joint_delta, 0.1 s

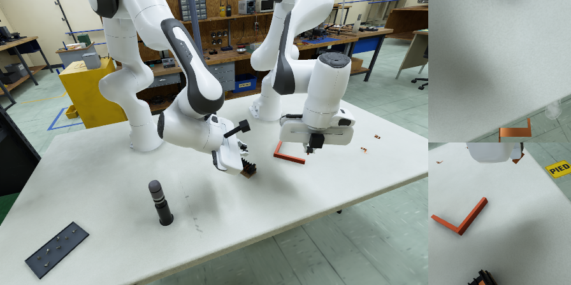R joints 43 14 -17 132 96 51 60, 521 -26 949, 6 85 -53, 94 -23 -26, 12. L joints 0 16 20 122 -8 44 -5, 596 173 942, -2 1 -100, 50 87 0, 1. Camera 993 -254 1360, -78 21 -59, 31 95 -7

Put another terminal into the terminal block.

R457520499482553607535500 L491478524508614468560499
